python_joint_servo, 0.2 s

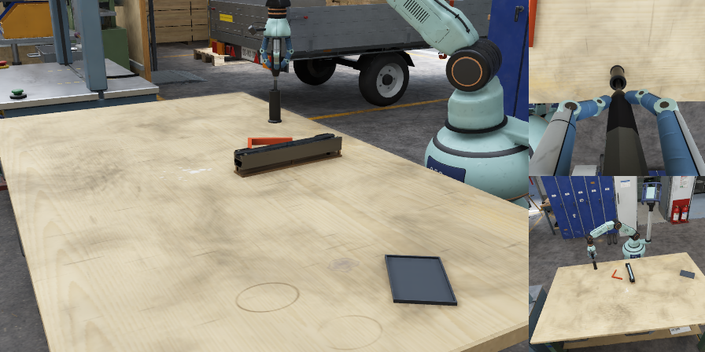R joints 64 36 63 10 75 54, 274 -541 193, 1 -2 -100, -50 -86 1, 23, tips 0 -17 145, 22 9 146, -15 10 145. Torso joints 155. Base. Camera 1170 1116 489, -43 -84 -34, -89 46 -1
arm.servo_j([1.114, 0.635, 1.100, 0.177, 1.315, 0.947])
arm.gripper.move(0.023)
arm.move_thumb(0.000, -0.017, 0.145)
arm.move_index(0.022, 0.009, 0.146)
arm.move_middle(-0.015, 0.010, 0.145)
torso.move(0.155)
base.move(0.000, 0.000, 0.000)

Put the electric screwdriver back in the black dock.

arm.servo_j([1.105, 0.644, 1.158, 0.180, 1.245, 0.942])
arm.gripper.move(0.008)
arm.move_thumb(0.000, 0.008, 0.130)
arm.move_index(-0.016, -0.010, 0.118)
arm.move_middle(0.017, -0.006, 0.120)
